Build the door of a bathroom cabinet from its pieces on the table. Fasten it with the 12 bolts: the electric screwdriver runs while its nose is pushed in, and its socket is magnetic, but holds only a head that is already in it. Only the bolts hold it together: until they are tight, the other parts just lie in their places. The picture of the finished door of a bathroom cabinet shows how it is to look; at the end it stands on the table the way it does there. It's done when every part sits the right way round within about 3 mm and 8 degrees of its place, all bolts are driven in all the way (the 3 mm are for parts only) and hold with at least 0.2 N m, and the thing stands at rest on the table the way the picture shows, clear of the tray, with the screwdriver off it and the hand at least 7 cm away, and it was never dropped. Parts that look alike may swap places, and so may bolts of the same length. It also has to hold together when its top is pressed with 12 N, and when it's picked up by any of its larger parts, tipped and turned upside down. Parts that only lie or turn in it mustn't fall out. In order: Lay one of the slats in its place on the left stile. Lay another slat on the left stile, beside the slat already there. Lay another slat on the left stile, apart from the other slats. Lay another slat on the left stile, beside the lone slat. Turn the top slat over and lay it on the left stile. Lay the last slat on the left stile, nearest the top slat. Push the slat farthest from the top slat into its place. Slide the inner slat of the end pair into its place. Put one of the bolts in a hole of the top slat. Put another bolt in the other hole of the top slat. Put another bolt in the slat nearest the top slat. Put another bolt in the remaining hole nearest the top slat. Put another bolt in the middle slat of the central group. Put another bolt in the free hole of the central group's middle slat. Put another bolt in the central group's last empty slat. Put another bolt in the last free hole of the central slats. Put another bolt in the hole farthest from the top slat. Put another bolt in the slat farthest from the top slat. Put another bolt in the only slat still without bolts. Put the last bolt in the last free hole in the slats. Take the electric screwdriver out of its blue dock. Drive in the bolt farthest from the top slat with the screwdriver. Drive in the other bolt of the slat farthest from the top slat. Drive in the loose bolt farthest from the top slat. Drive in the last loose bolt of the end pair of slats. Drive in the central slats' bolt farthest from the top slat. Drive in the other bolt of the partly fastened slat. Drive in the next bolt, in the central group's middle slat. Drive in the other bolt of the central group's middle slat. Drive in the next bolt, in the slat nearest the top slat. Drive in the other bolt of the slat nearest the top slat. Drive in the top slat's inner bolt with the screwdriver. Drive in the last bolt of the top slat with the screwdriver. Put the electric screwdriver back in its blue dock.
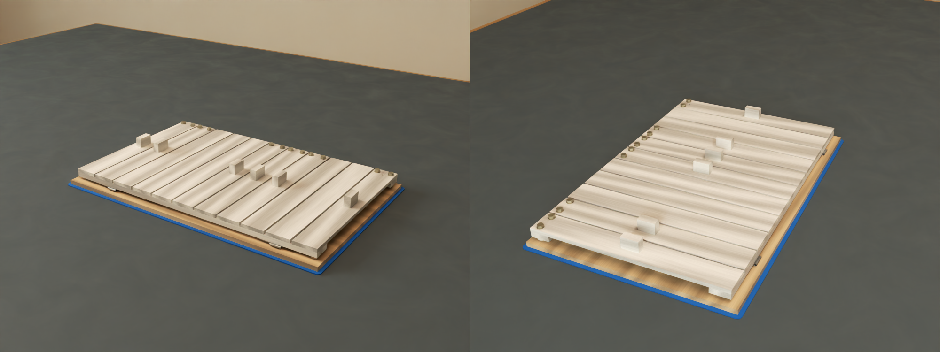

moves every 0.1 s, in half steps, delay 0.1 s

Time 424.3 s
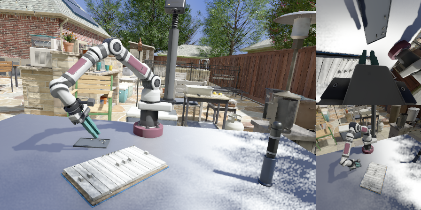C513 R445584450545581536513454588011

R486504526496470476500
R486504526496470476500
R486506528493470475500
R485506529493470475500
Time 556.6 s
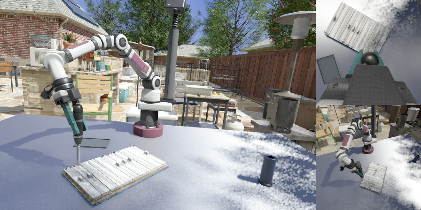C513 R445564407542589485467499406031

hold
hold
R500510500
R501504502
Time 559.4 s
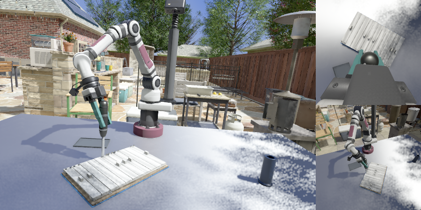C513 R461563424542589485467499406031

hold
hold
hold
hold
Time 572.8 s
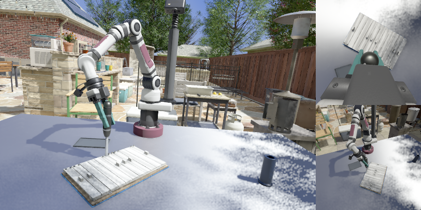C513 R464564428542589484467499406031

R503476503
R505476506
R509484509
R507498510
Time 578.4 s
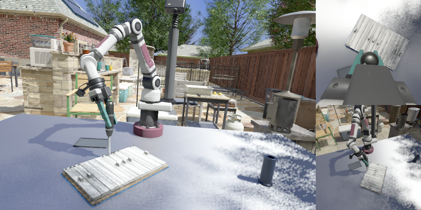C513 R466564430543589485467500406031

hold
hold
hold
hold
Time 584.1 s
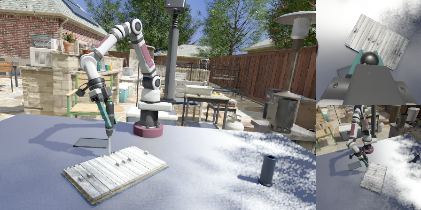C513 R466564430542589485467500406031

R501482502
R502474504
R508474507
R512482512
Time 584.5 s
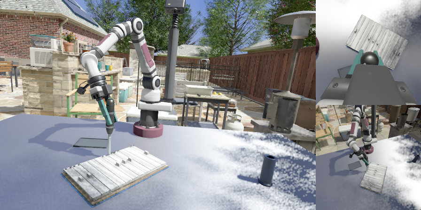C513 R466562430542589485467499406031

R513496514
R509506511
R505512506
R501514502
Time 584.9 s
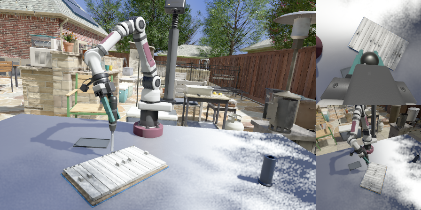C513 R468560432542589485467499406031

R500514500
R500512500
R500514500
R503516501
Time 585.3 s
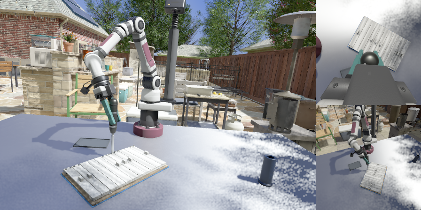C513 R469563433542589485467499406031

hold
R503512501
R500512500
hold
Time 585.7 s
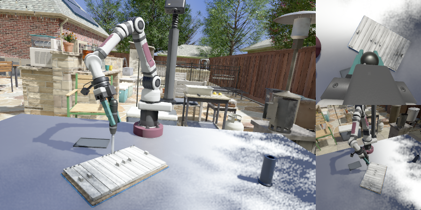C513 R469563433542589485467499406031

hold
hold
hold
hold
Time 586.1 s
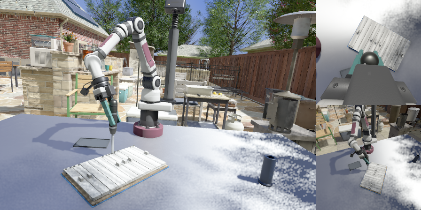C513 R469563433542589485467500406031

R502512499
hold
hold
hold
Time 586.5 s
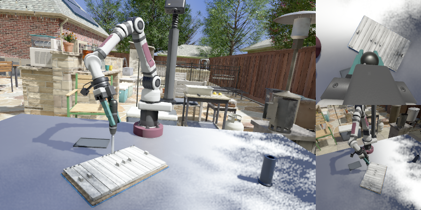C513 R469564433542589485467500406031

hold
R501512502
hold
hold
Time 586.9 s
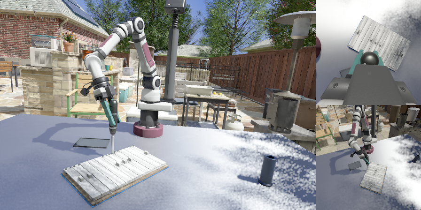C513 R469564433542589485467500406031

R502512499
hold
hold
hold
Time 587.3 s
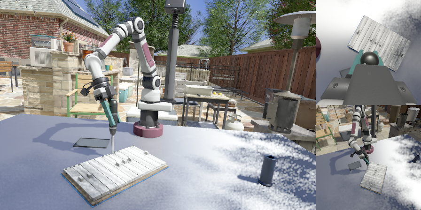C513 R469564433542589485467500406031

hold
hold
R500512500
hold
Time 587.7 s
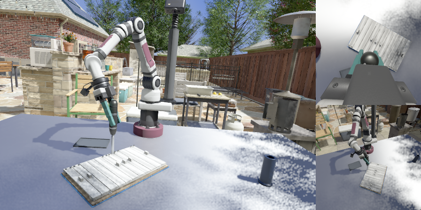C513 R469564433542589485467500406031

hold
R503512501
hold
hold
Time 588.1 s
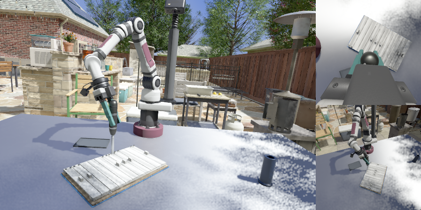C513 R469564433542589485467500406031

hold
R500512500
hold
hold
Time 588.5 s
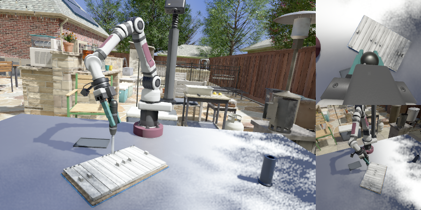C513 R469564433542589485467500406031

R503512501
hold
hold
hold
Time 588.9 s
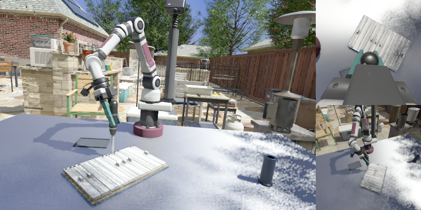C513 R469564433542589485467499406031

hold
hold
hold
hold
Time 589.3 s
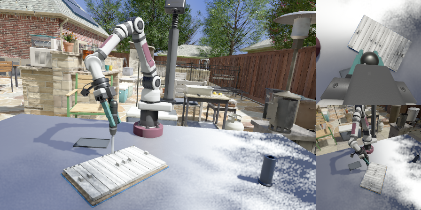C513 R469564433542589485467499406031

hold
hold
hold
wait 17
R500506500
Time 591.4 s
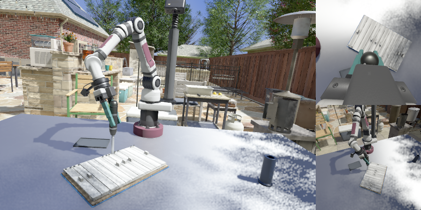C513 R469564433542589485467499406031

R500500500
R503488501
R503476501
R506474504
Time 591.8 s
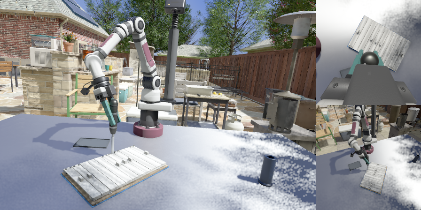C513 R469563433542590485467499406031

R509478509
R509492511
R507504510
R504510505
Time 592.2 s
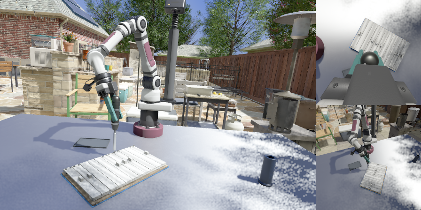C513 R471560434542589485467499406031

R501512502
R500512500
R500510500
R500514500
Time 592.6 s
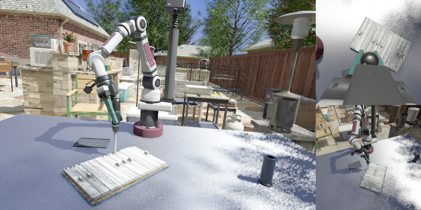C513 R471562435542590485467499406031

R501518502
R500514500
hold
hold
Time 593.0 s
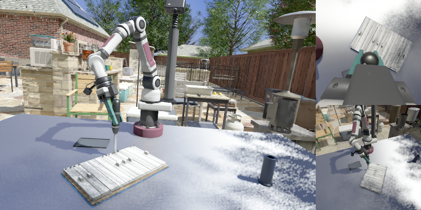C513 R471563435542589485467500406031

hold
R501512502
hold
hold
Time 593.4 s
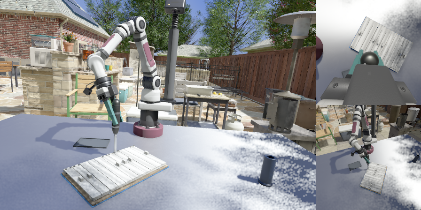C513 R471563435542589485467500406031

R502512499
hold
hold
R501512502
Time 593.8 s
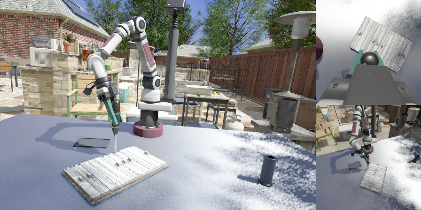C513 R471564435542589485467500406031

hold
hold
R502512499
hold
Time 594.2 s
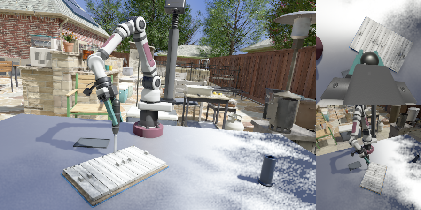C513 R471564435542589485467500406031

hold
hold
hold
R501512502
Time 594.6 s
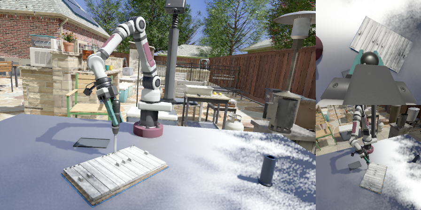C513 R471564435542589485467500406031

hold
hold
R502512499
hold
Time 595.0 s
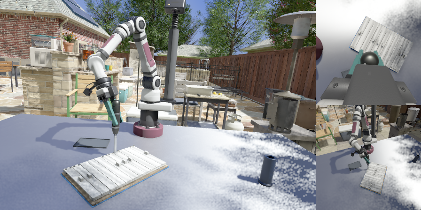C513 R471564435542589485467500406031

hold
hold
hold
R503512501
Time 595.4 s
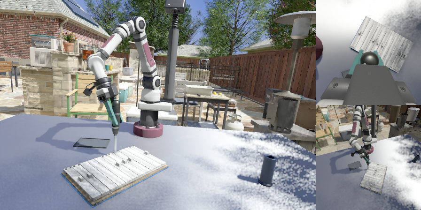C513 R471564435542589485467500406031

hold
hold
R500512500
hold
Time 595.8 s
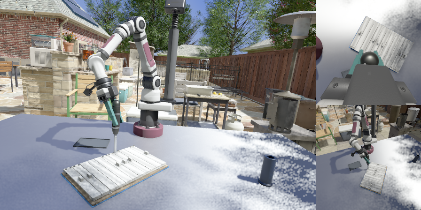C513 R471564435542590485467500406031

hold
hold
hold
hold
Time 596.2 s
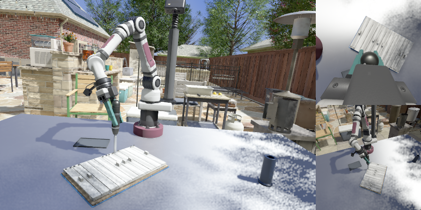C513 R471564435542589485467500406031

hold
hold
hold
hold
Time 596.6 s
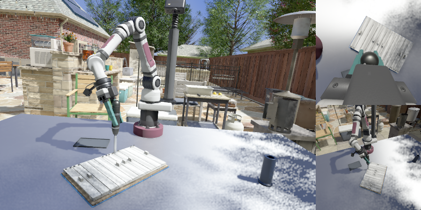C513 R471564435542589485468500405031

hold
hold
hold
hold
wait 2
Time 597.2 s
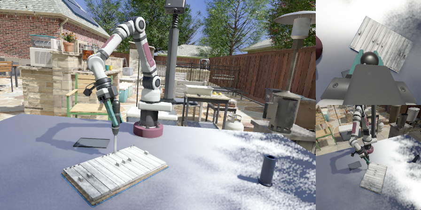C513 R471564435542589485467500406031

hold
hold
hold
hold
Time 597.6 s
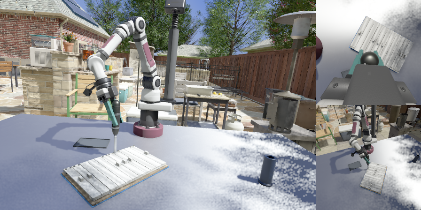C513 R471564435542589485467500406031

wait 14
R501504502
R503496501
R503484501
R503474503
R508472507
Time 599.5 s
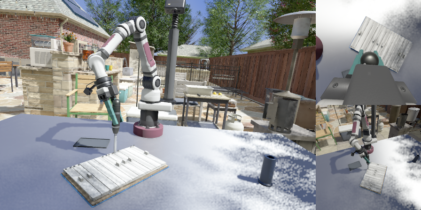C513 R471563435542590485467499406031

R512482512
R515496513
R511506510
R505510506
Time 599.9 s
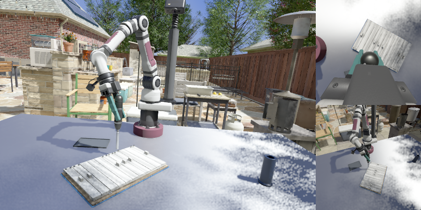C513 R473560437542590485467499406031

R501512502
R500512500
R500512500
R501516502
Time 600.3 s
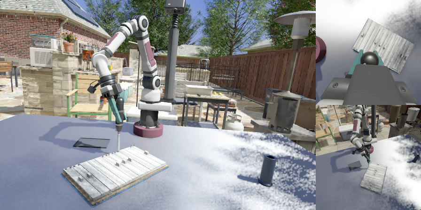C513 R474562438542590485467500406031

R501518502
hold
R500512500
hold
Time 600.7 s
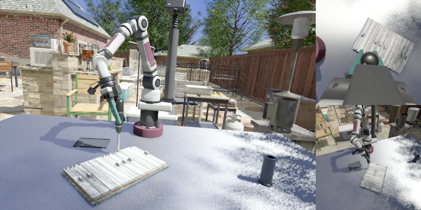C513 R474563438542590485467499406031

hold
hold
hold
R502512499
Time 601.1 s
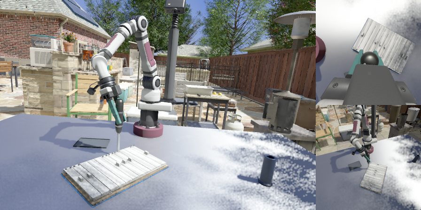C513 R473563438542589485467500406031

R503514501
hold
hold
hold
